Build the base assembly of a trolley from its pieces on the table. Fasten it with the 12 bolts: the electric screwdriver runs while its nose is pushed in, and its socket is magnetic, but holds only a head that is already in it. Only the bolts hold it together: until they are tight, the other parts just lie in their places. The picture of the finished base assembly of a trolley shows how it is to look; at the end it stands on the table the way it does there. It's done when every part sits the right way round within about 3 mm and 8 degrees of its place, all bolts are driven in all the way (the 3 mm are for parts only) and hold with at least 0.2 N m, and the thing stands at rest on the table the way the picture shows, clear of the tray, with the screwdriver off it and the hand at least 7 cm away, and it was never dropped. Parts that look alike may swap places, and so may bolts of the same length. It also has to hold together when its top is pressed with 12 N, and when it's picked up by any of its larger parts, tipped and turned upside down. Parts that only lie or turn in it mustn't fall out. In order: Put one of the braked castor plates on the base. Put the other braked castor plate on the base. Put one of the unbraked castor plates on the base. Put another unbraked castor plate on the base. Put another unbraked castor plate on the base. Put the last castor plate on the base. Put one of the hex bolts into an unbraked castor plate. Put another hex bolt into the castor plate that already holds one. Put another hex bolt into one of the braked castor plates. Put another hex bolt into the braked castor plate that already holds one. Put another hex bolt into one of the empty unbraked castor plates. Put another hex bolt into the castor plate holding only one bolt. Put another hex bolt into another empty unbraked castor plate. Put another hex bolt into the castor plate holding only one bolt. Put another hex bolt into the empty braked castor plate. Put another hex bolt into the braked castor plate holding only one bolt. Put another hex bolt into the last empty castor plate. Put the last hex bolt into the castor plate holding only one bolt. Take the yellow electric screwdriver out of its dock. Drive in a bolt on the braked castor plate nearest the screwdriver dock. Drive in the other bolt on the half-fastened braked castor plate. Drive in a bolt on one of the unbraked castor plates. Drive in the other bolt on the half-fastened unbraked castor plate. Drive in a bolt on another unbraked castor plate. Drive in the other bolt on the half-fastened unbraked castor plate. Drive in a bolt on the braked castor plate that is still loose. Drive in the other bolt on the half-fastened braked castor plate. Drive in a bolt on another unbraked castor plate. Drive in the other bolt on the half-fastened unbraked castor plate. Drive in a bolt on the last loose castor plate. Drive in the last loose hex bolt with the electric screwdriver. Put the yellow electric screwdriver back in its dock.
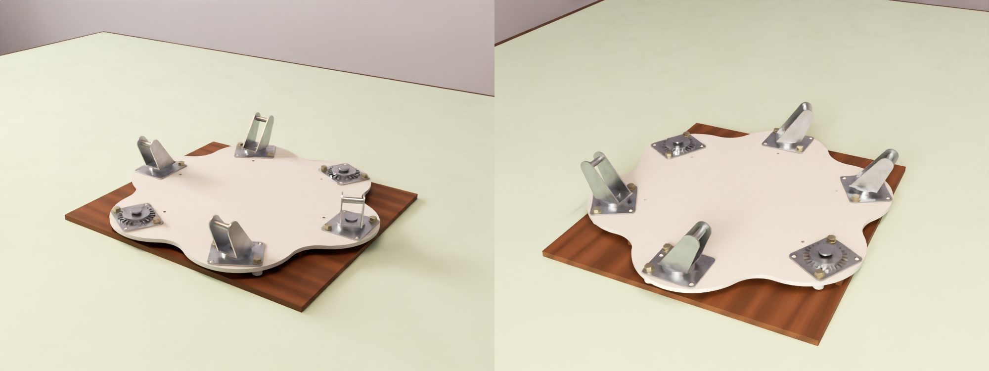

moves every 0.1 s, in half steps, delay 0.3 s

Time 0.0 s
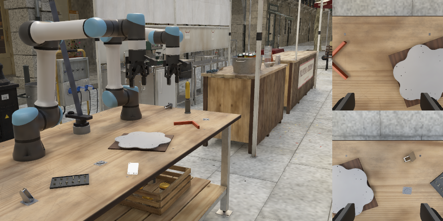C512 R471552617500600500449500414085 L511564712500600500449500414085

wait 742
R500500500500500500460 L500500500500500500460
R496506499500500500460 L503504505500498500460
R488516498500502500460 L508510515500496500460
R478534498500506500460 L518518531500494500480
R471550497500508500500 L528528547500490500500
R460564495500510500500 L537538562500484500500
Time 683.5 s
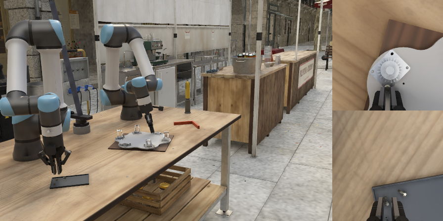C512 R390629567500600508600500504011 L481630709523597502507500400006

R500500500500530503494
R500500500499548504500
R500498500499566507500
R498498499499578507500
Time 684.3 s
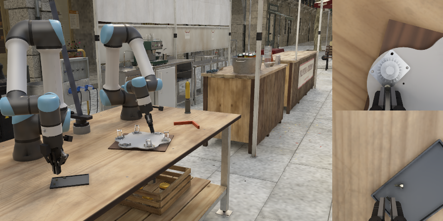C512 R390629567499600508584505446007 L481630709523597502507500400006

R497498500499586507500
R500498500499586507500
R500498500499586507500
R497496500498588509500
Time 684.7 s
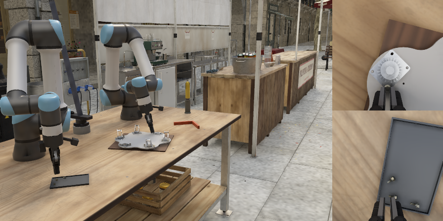C512 R390628567498600508532508406007 L481630709523597502507500400006

R497496500498586509500
R500498500499588507500
R500500500499586507500
R499498502498586509500
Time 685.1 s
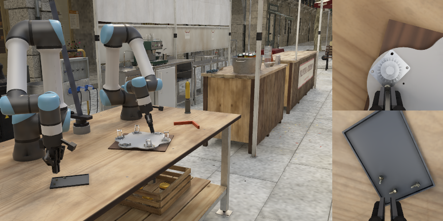C512 R390628567498600508467507406007 L481630709523597502507500400006

R499498502498588509500
R500498500499588507500
R500498500499586507500
R499498502496586507500
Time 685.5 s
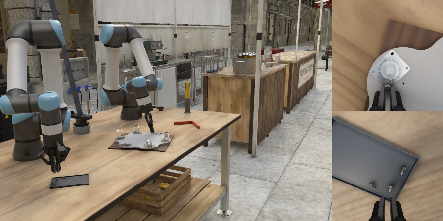C512 R389627567497600508415502447007 L481630709523597502507500400006

R499498502496586507500
R500498500498586509500
R498498499499586507500
R500498500498586506500
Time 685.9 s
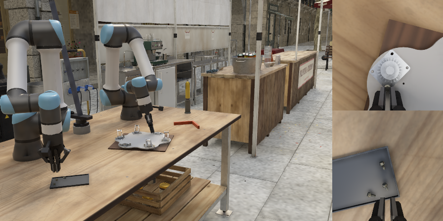C512 R389627567497600508401496510007 L481630709523597502507500400006

R500498500496586507500
R500500500496586507500
R499500502496588507500
R499498502496586507500
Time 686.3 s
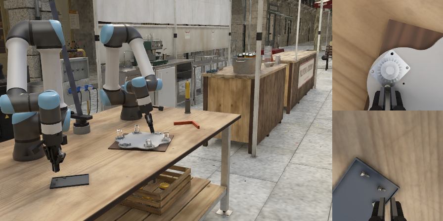C512 R389626567497600508428492569007 L481630709523597502507500400006

R499498502496584507500
R500498500498586506500
R500498500498586506500
R500498500496586507500
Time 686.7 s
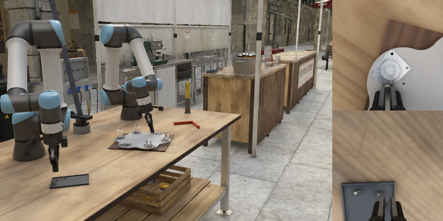C512 R389626567496600508487492599007 L481630709523597502507500400006

R500498500496584507500
R500500500496584507500
R500506500498574506500
R500512500499556504500
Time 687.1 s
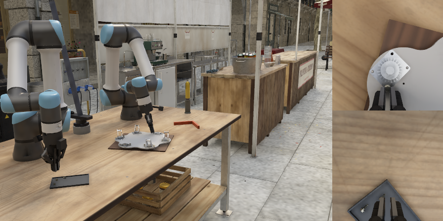C512 R389626567496600508543495590007 L481630709523597502507500400006

R498514499499536504500
R498514499499520502500
R499510502
hold
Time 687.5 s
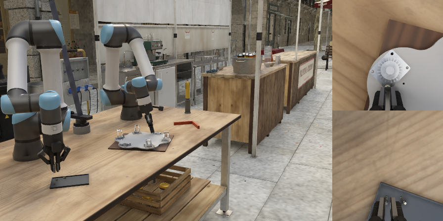C512 R389627567496600508586499551007 L481630709523597502507500400006

R500500500500500500500
hold
hold
hold
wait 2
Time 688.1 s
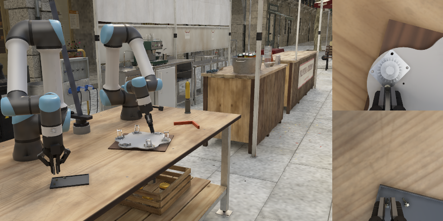C512 R388629568496600508589500546007 L481630709523597502507500400006

hold
hold
hold
hold
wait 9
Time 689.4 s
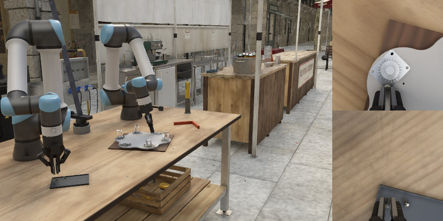C512 R388629568496600508589500546007 L481630709523597502507500400006

hold
hold
hold
hold
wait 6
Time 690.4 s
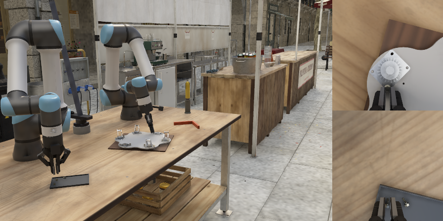C512 R388629568496600508589500546007 L481630709523597502507500400006

hold
hold
hold
hold
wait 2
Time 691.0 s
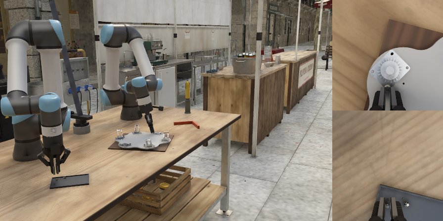C512 R388629568496600508589500546007 L481630709523597502507500400006

hold
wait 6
R500502500
R500504500
R500512500
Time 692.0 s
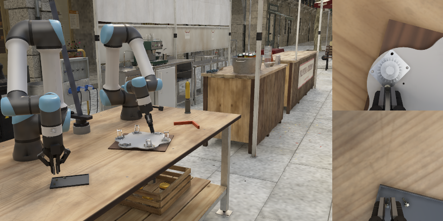C512 R388629568496600508589500546007 L481630709523597502507500400006

R500518500
R502520501
R502516501
R502514501
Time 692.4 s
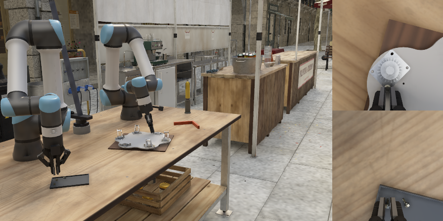C512 R388630567496600508589500546007 L481630709523597502507500400006

R502510501
R504504498
R507500495
R508500494
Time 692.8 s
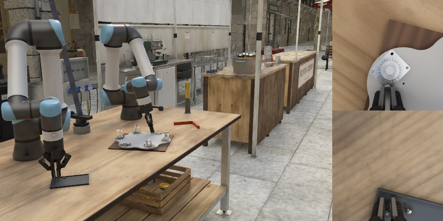C512 R389634568496600508589500546007 L481630709523597502507500400006

R507500495
R505500497
R501502498
R499502502
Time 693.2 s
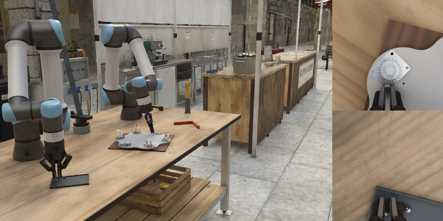C512 R390635567496600508589500546007 L481630709523597502507500400006

R497502503
hold
hold
hold
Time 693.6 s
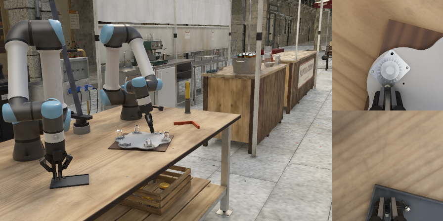C512 R390635567496600508589500546007 L481630709523597502507500400006

hold
hold
hold
hold
R500500500500500500493
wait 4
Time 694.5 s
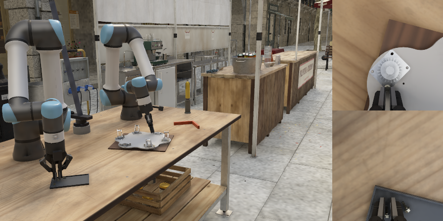C512 R390635567496600508589500546007 L481630709523597502507500400006

hold
R500498500
R500494500
R500488500
R500480500
R500476500
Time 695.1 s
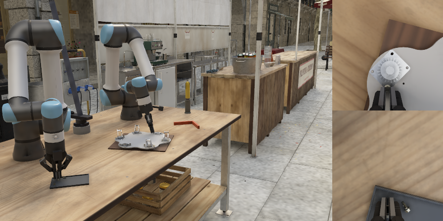C512 R390635567496600508589500546003 L481630709523597502507500400006

R498480499
R498488499
R500494500
hold
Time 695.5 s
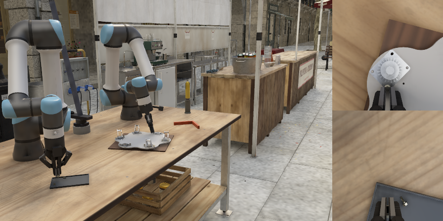C512 R390631567496600508589500546003 L481630709523597502507500400006

hold
hold
hold
hold
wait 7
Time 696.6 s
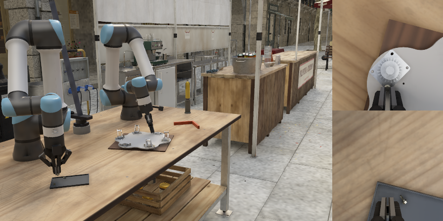C512 R390629567496600508589500546003 L481630709523597502507500400006

hold
hold
hold
hold
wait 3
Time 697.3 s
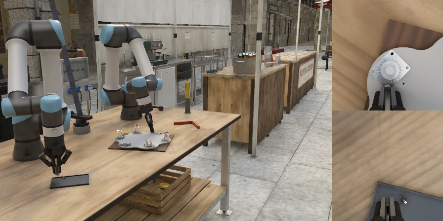C512 R390629567496600508589500546003 L481630709523597502507500400006

hold
hold
hold
hold
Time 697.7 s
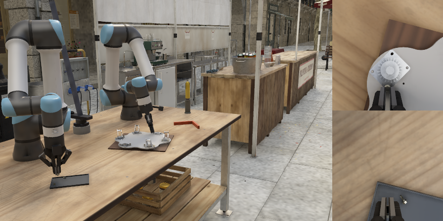C512 R390629567496600508589500546003 L481630709523597502507500400006

hold
hold
hold
hold
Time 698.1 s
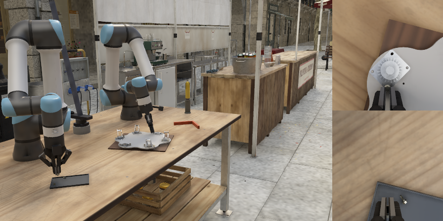C512 R390629567496600508589500546003 L481630709523597502507500400006

hold
hold
hold
hold
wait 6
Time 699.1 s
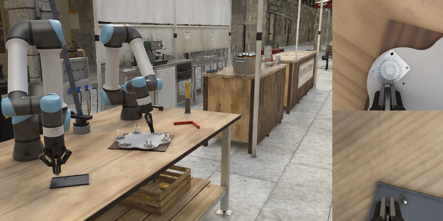C512 R390629567496600508589500546003 L481630709523597502507500400006

hold
hold
hold
hold
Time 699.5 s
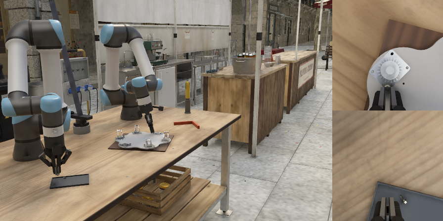C512 R390629567496600508589500546003 L481630709523597502507500400006

hold
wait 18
R503494503501496498500
R508490509503492497500
R515486520509480492500
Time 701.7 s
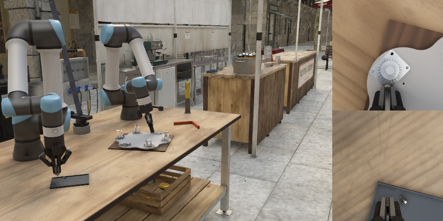C512 R390629567496600508589500546003 L481630709523597502507500400006

R522486534517468486500 L500502500
R531488547522454477500
R536492556526444469500 L501504498
R541492563528442463500
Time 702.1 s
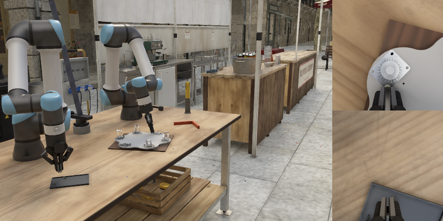C512 R392628569498599511585496553003 L481630709523597502507500400006

R544492563528442461500
R545494561523442457500
R545494561521444453500 L500502500500500500514
R544492560519448449500 L500502500500500500506
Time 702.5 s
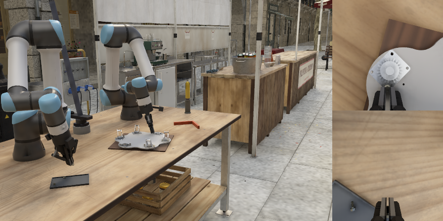C512 R401625583513594532549466580003 L481630709523597502508500400006

R543492561516450446500
R543494564515452442500
R544496566514454439500 L500498500
R543496567511458436500 L497494500
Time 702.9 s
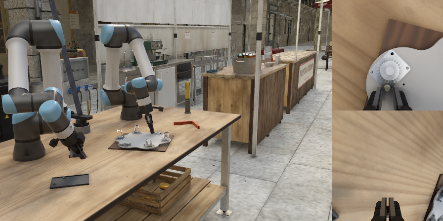C512 R411624596526581553497446584003 L481631709523597502508500400011

R543496567510462435500 L494488498
R544496563507466433500 L489480488500508503500
R545496558505470431500 L481472473500516503500
R540494552504476436500 L472468453502526504500
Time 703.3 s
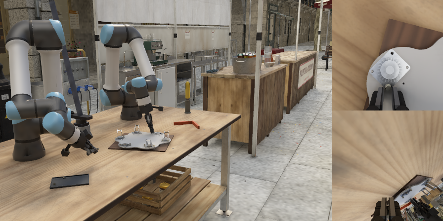C512 R421623610538562569446454571003 L480630709523597502507500400012

R533494545505480444500 L466468435503538505500
R524496533503488459500 L459472424503546505500
R516500521502494476500 L453476419501548506500
R507500511500496487500 L451476418501552506500
